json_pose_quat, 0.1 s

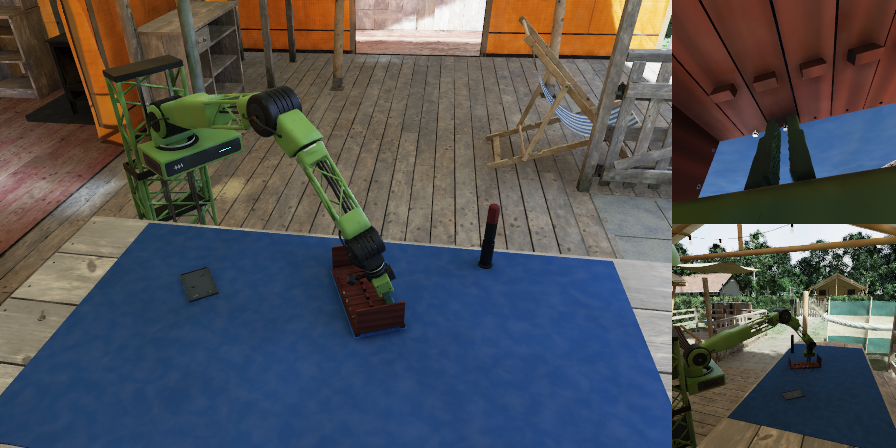R 1115 107 16, 16 28 -95, -87 49 0, 11. Base. Camera 1900 -779 1097, -63 54 -56, 67 74 -3
{"arm": {"position": [1.115, 0.107, 0.016], "rotation": [0.142, -0.498, 0.852, 0.081], "gripper": 0.011}, "base": [0.000, 0.000, 0.000]}

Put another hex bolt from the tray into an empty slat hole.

{"arm": {"position": [1.115, 0.106, 0.018], "rotation": [0.140, -0.498, 0.852, 0.080], "gripper": 0.021}}
